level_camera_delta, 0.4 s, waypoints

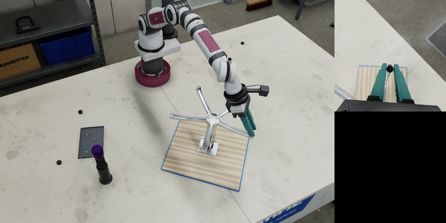R 275 793 615, 45 88 -17, -35 0 -94, 17. Camera 1014, 0 75 66, 100 0 0

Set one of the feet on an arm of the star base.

R506505498499500499483
